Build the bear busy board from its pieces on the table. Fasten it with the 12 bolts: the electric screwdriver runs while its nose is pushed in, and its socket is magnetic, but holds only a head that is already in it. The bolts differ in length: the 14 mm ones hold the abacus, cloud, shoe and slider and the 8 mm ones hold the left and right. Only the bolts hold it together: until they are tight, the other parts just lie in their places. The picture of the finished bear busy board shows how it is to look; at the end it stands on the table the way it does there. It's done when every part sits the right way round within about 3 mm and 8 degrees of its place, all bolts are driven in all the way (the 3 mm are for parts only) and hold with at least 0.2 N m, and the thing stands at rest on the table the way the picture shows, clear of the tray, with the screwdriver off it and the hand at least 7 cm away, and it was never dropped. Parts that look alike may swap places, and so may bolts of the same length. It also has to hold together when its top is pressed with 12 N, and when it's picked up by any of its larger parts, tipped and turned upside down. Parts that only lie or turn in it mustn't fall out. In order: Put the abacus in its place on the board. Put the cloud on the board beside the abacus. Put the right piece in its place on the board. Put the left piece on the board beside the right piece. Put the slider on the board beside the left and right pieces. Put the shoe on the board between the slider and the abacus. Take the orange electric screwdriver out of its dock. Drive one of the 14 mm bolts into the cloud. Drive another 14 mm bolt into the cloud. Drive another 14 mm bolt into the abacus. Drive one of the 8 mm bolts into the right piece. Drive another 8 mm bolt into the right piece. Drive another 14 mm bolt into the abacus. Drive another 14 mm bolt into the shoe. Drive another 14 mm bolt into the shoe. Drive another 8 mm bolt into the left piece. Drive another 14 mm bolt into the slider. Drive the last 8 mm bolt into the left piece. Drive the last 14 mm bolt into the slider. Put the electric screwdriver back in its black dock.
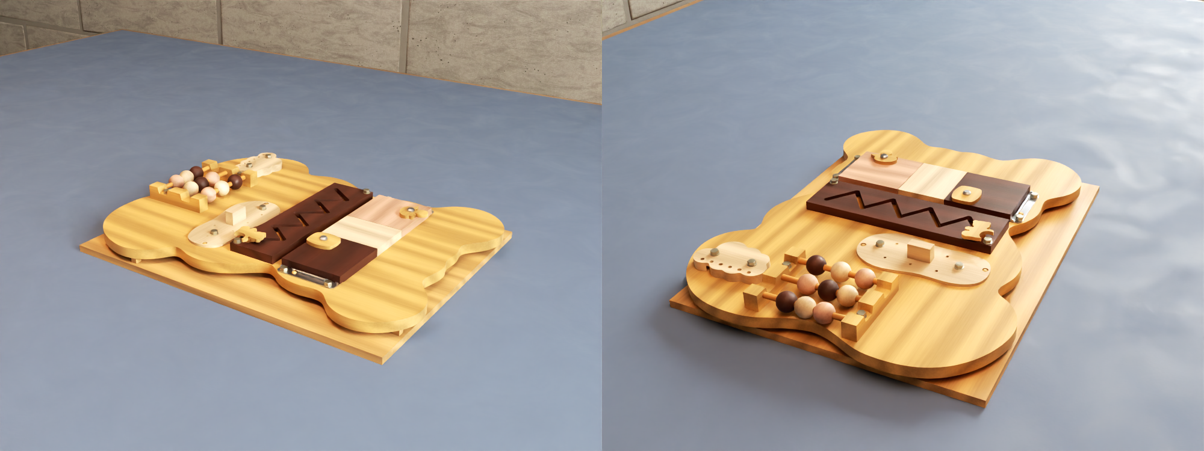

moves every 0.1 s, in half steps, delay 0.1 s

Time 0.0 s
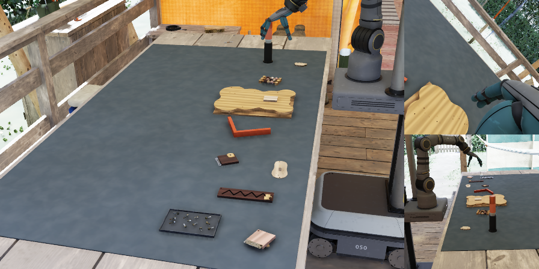C527 R564634707500600500404500526081t513490603i518589604m503589605e656586745

R500500502
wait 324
R500506502
R500518502e500520500
R500534502e500536500
R498548502e500554500
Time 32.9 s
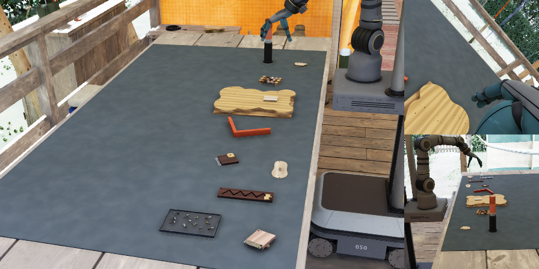C527 R564636707500600500404500526081t513490603i518589604m503589605e656586745

R498558502e500562500
R500568502e500572500
R500574502e500582500
R500578502e502592500
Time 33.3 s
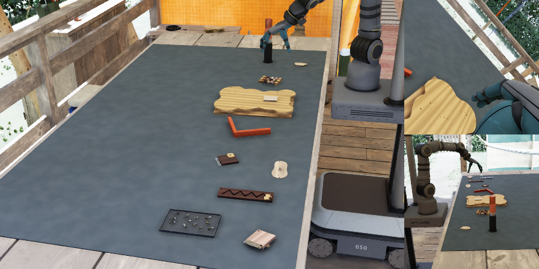C527 R564647707500600500404500527081t513490603i518589604m503589605e656596745

R500580502e502602500
R500576502e502608500
R500570502e502612502
R500560502e502610502
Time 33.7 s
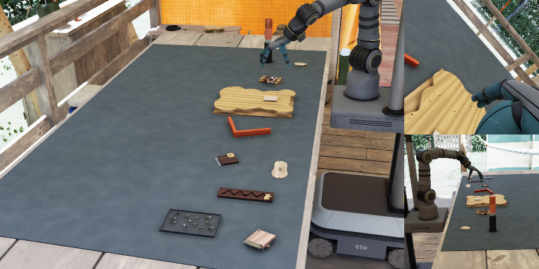C527 R564662707500600500404500527081t513490603i518589604m503589605e656606744

R500548502e503602503
R500534502e504590501
Re504572501
R500506502e502552500
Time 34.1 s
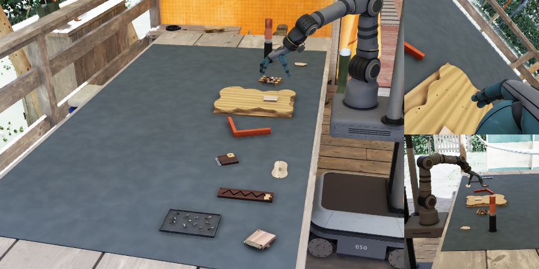C527 R564670707500600500404500526081t513490603i518589604m503589605e656616744

hold
hold
hold
hold
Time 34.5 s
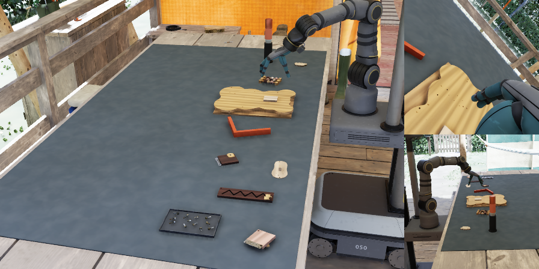C527 R564670707500600500404500526081t513490603i518589604m503589605e656623745

hold
hold
hold
hold
hold
Ri501500500m501500500
Ri502500500
Rm502500500
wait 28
Rt500501500i500497501m500499500
R483496521501490494500t500504501i500492501m500495500
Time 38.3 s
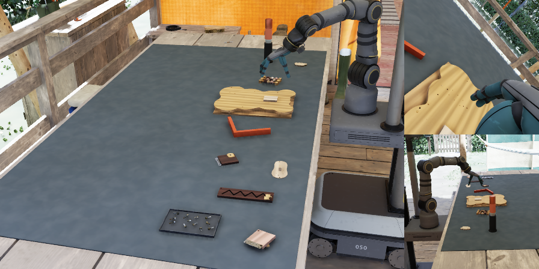C527 R564671707500600500404500527081t513490603i520589604m506589605e656622745

R461490547501478484500t500505501i500493501
R442488569503466478500t500508501i500495500m500495500
R437488576503462478500i500498500m500495500
R440492579500460480500t500501500i501500500m500499500
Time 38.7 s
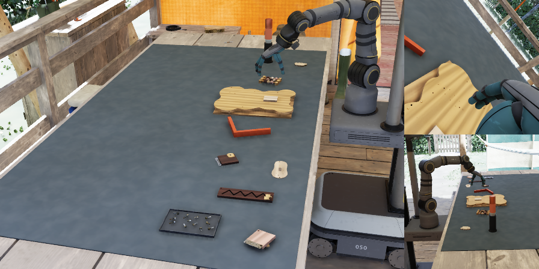C527 R559669714508600501402508516075t513495604i520581606m505584605e653623744

R444496580500458482500t500507501i500496500m500496500
R450500579499456485500t500515501i500491501m500492500
R456504581499456487500t500518501i499491501m500491500
R466508581498456491500t500495499i500503500m500501500
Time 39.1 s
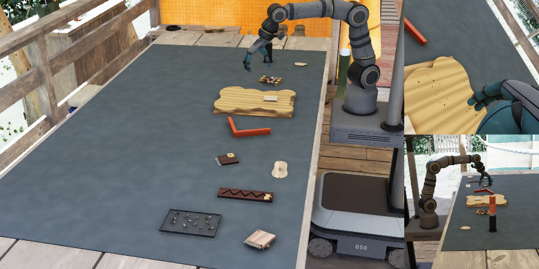C527 R549668728520598505403520490061t513504605i520576606m505579605e642625742

R475512580495454495500
R483516578494454499500
R491518578494454501500
R500522576493454503500
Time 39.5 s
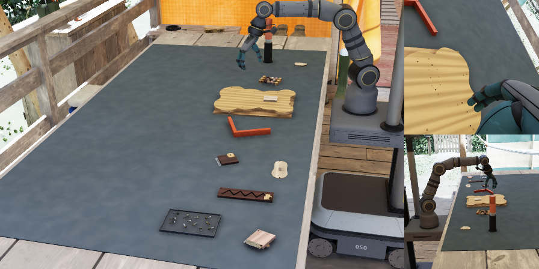C527 R544670743522597508410523462065t513501605i520579606m505579605e633628745

R508524575492454507500
R515528573492456507500
R521530574492456509500
R527534573490456508500
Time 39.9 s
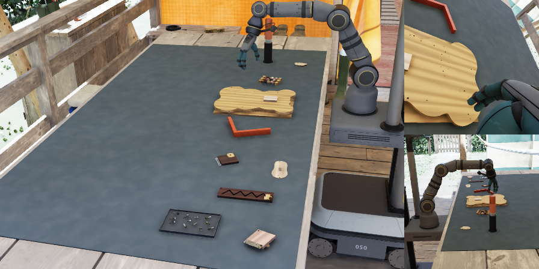C527 R544675756516598509424518438067t513499605i520579606m505580605e630630751

R534536573490456510500
R537540573488456510500
R541544574488456510500
R545548575488458510500
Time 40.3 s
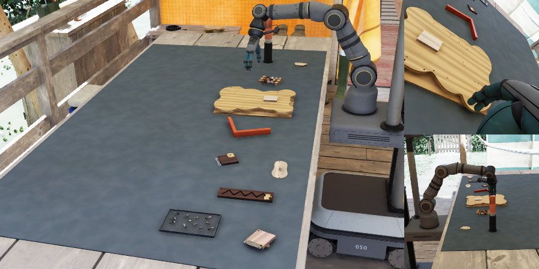C527 R550681769508600506443509418067t513499605i520579606m505580605e629631757

R548550574488458510500
R535536555492468509500
R518520528
R506506509500494500500
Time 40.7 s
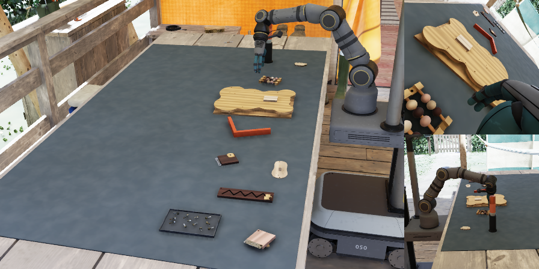C527 R557690782501600499465500406067t513499605i520579606m505580605e627634764

hold
hold
R500498500500500500500
hold
hold
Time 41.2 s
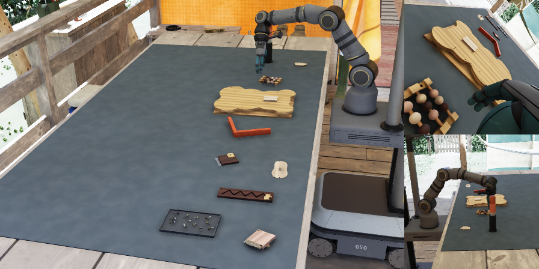C527 R558690783500600499468499405067t513499605i520579606m505580605e627634765

R500500500
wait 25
R505504497
R521518486
R536530477500498500500
R543538472
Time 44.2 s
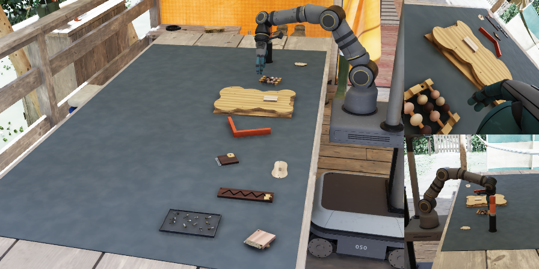C527 R559692782500600499468499405067t513499605i520579606m505580605e628633764

R538538477
R526534485
R514528493
R504524499
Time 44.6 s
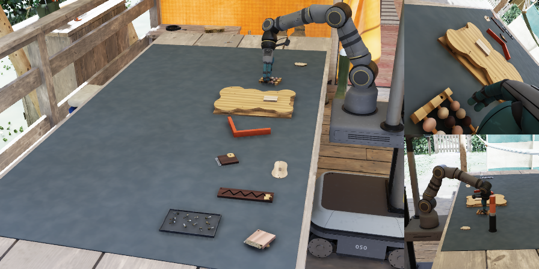C527 R566698777500600499469499405067t513499605i520579606m505580605e633630761

R500518500
hold
hold
hold
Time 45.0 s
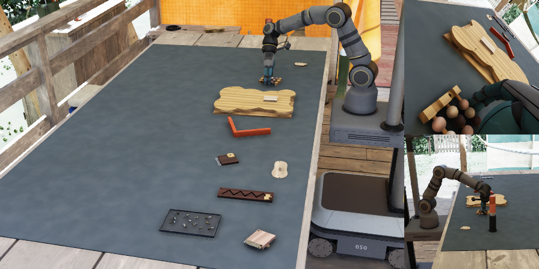C527 R566702777501600499469499405067t513499605i520579606m505580605e633630761

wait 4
Ri500502500m500499500
Rt500505500i500497500m500495500
Ri500497500
Rt500505500m500495500
Rt500505500i500497500m500495500
Rt500505500m500495500
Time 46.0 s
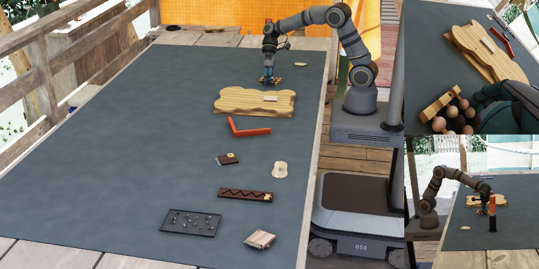C527 R566702777500600499469499405060t513504605i520577606m505575605e633630761

Rt500504500i500497500m500495500
Rt500504500i500497500m500495500
Rt500499500m500501500
Ri500497500m500501500
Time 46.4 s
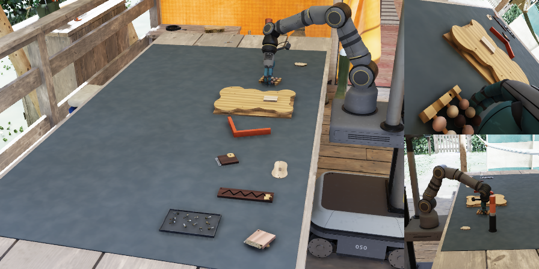C527 R566702777500600499469499405052t513507605i520573606m505570605e633630761

hold
Rt500501500i500502500m500499500
Rt500505500i500501500m500497500
hold
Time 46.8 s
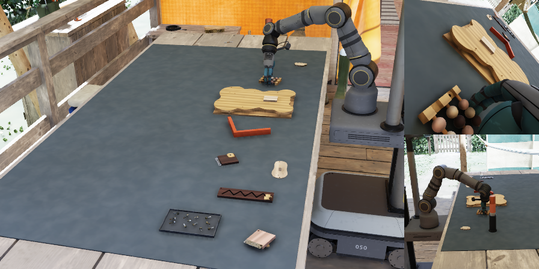C527 R566702777500600499469499405053t513506605i520573606m505571605e633630761

Ri500499500
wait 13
Rm500497499
hold
hold
hold
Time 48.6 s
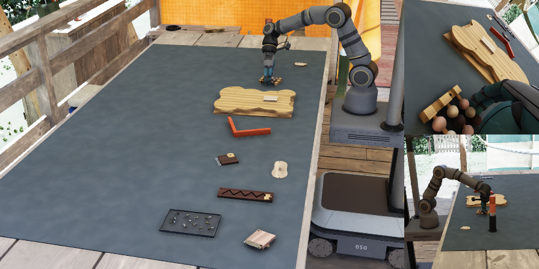C527 R566702777500600499469499405051t513507605i520573606m505570605e633630761

hold
hold
Rm500498500
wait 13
R500496500
R500494500
R500490500
R500484502
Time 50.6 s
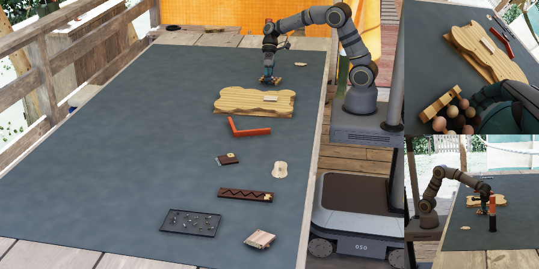C527 R566701777500600499469499405051t513507605i520573606m505570605e633630761

R500474500t499504500
R498466498500502500500
R497456493500504500500
R495450487500508500500
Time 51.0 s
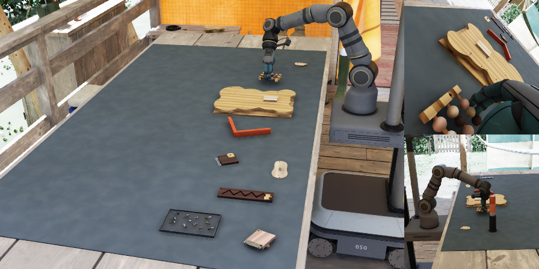C527 R566697777500600499468500405051t512508605i520573606m505570605e634629761

R491448478500514500500t500503500
R485450466500522502500
R479452455502528502500
R475454446502534502500
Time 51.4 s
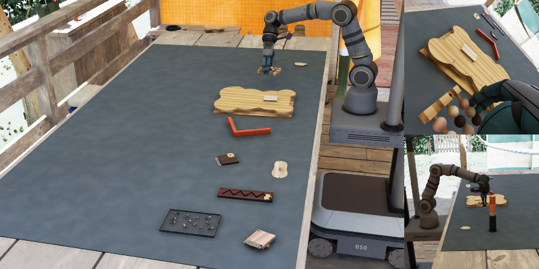C527 R564688772500600500459500409051t512508605i520573606m505570605e637627758

R472458441502538502500t501504500
R470466440502540502500
R468474440502540502500
R464478439502540502500
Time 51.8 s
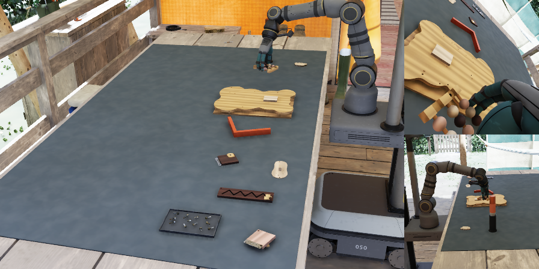C527 R559681762499600502439501421051t513508605i520573606m505570605e644625753

R460482440502540502500
R457486442502540500500
R455490443502540500500t500503500
R450494446502540500500
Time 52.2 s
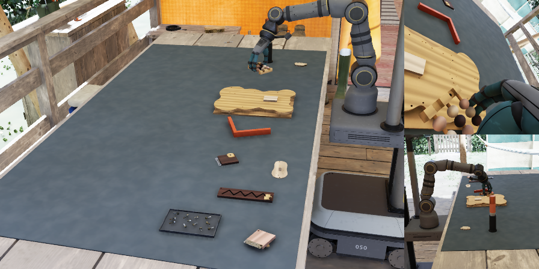C527 R552678751500600503421502439051t513508605i520573606m505570605e647624750

R446496447502540500500
R443500451502540500500
R440502454500540500500
R435506458500540502500
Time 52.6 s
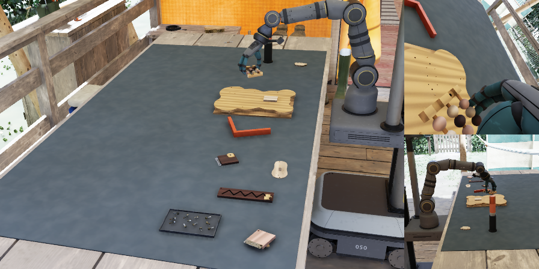C527 R542677741501600505408503461051t513508605i520573606m505570605e643624748

R433512459498540502500
R433520461497540503500
R434528465495540503500
R437536470495536505500e446528464
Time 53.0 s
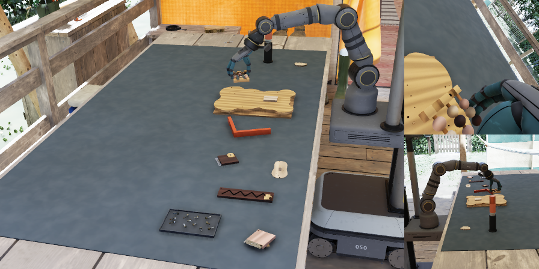C527 R530680734502600503401502485051t513508605i520573606m505570605e634628745

R442542475495532503500
R453546482495526503500
R466546489497520503500
R477542493497514503500
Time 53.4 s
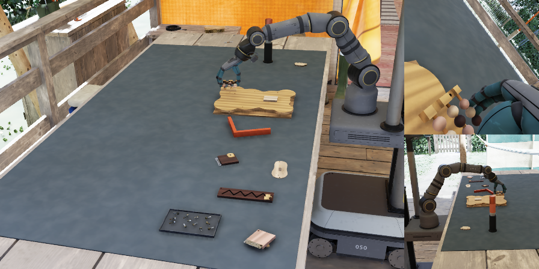C527 R520688729501600500400501504051t513508605i520573606m505570605e624633739

R488532497
R494524499
R500514502
R500508502
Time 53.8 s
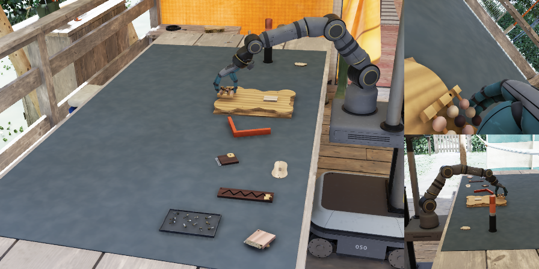C527 R518694728500600499400500509051t513508605i520573606m505570605e621635737

hold
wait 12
Rt499503500
hold
hold
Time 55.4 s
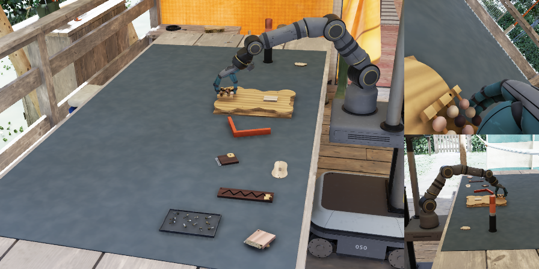C527 R518694728499600499400500509051t513508605i520573606m505570605e621636737

Rt500503500
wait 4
R502500502
R502504502t501503500
R503508505500502500500
R503510505
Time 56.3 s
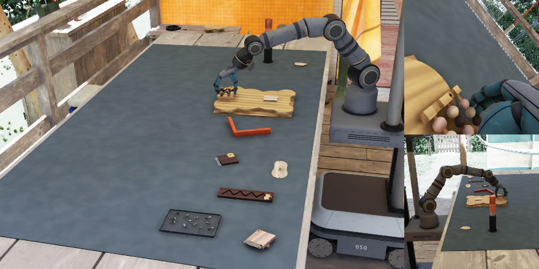C527 R518695728499600499400500509051t513508605i520573606m505570605e621635737

R501510504
R502508502
R500508502
hold
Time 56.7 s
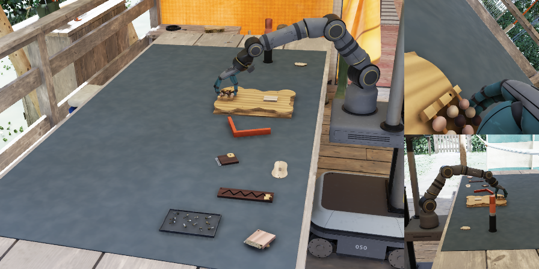C527 R518697729500600499400500510051t513508605i520573606m505570605e621636737

hold
Ri500499500
hold
hold
Rt500504500
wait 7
Rt500503500
Rt500501500m500499500
Rt500499500i500501500m500501500
R500498502
R500496500
R500490500t500499500i500501500m500501500
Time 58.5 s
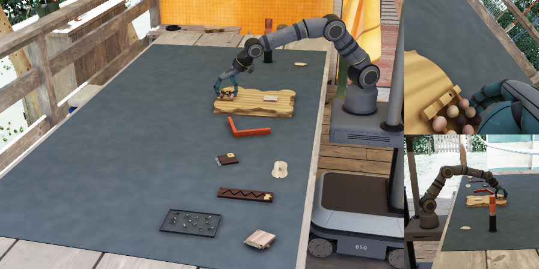C527 R518697729500600499400500510053t513507605i520573606m506571605e621636737

R502482502t500497500i500503500m500503500
R504470509t500493500i500506500m500507500
R509460516m500506500
R515452526500500498500t500496500i500501500
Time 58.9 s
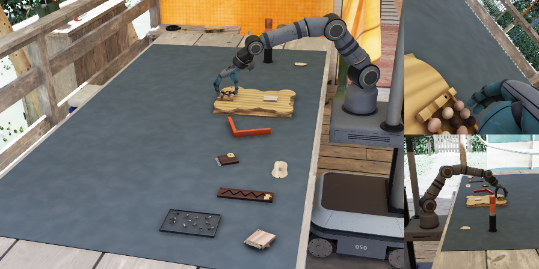C527 R519694729500600499400500510062t513503605i520578606m506576605e622635737

R518450532
R515464528
R509482516
hold
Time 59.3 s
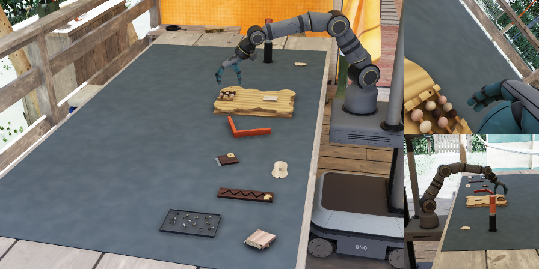C527 R521686734500600500400500510065t513500605i520578606m506578605e625633740

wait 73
Ri500501500m500498500
Rt500497500i498504500m499484495
Rt500493499i495508499m498467482
Rt500491499i494509498m499466467
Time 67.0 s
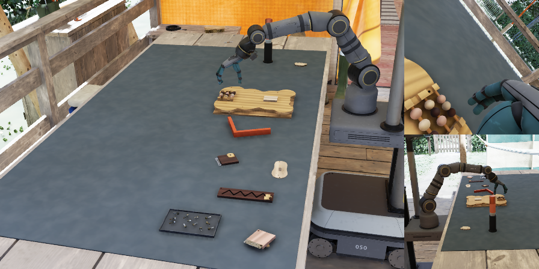C527 R522686734500600500400500510063t513498605i519581606m505567602e626632740

Rt500492499i495506498m501477467
Rm501490479
Rm501497492
Rm500499494
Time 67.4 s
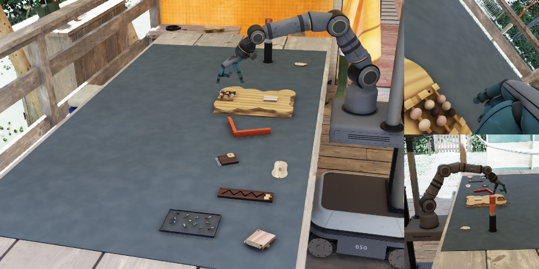C527 R522686734500600500400500510060t513490603i513588604m505537567e626632740

Rm500500496
hold
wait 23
R509500508498502502500t500508501i500493501
R535504536487510505500t500511498i500486494
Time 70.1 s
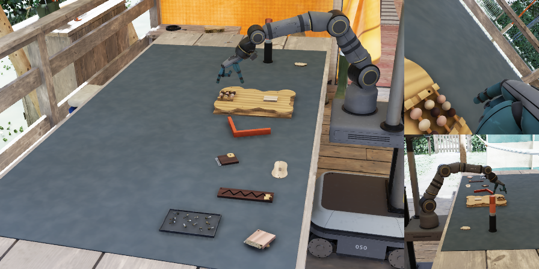C527 R522686734500600500400500510061t513489603i513589604m505537563e626632740

R565508569478522509500t500514493i500484488
R585512590471530510500t500513487i500488487
R591514591471532510500t500510489i500497494
R591516591476534507500t499503494i500497498
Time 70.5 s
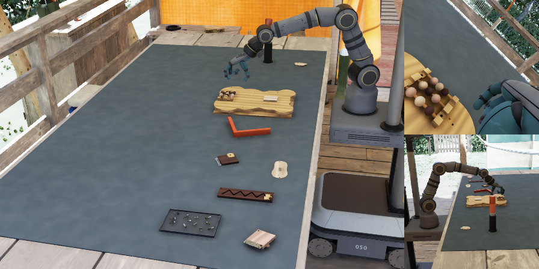C527 R531687744495599489402497521035t513506598i513570594m505537563e636627744

R591516591480536506500t499502497
R589518591485538505500t500501500m500500499
R587516590489540504500t501507499i501493498m500500497
R586516586496542501500t501513498i502488497
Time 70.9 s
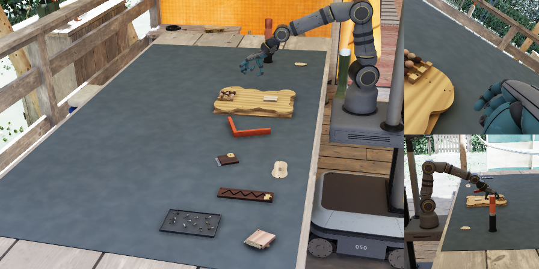C527 R547690759485596477410496542029t513510591i513567592m505537563e652623748

R584514584498544500500t500500499i500502500m500500501
R583510579502546500500
R579508578504546499500
R576506576509546498500
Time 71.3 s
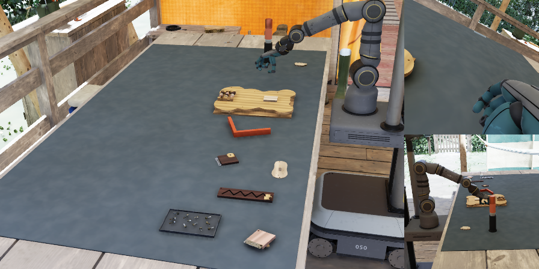C527 R563693774478595480424496565023t513515590i514565591m505537562e665622748

R572506573509546496500
R569504570509546496500
R567502570507546495500
R565500569505546495500
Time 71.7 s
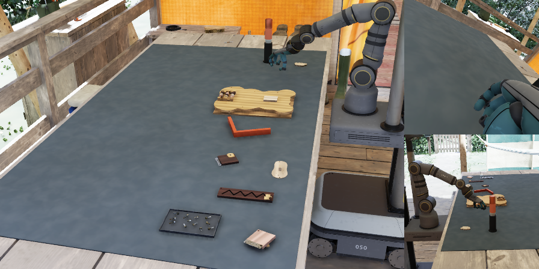C527 R576694788474596491446494584028t513512590i513567591m505537562e671623742

R565500567504546493500
R563500567502546490500
R564500565500546490500
R561500566499546487500
